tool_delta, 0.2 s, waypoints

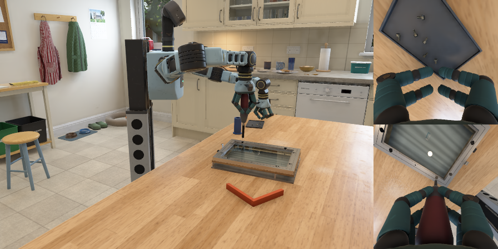R 247 296 1218, 1 100 -1, -100 1 -9, 7, tips 19 -11 129, 19 12 129, -19 10 128, -19 -11 129. L 457 464 1665, 7 100 3, -40 0 92, 7, tips 19 12 109, 19 -12 109, -19 -12 109, -19 11 109. Base. Camera 485, 0 28 96, 100 1 0

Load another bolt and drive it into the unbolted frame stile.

R508505500499501498493t498511495i503481490m503485492r503520490 L500500500500500500499t500500500i500500500m500500500r500500500 B500500500
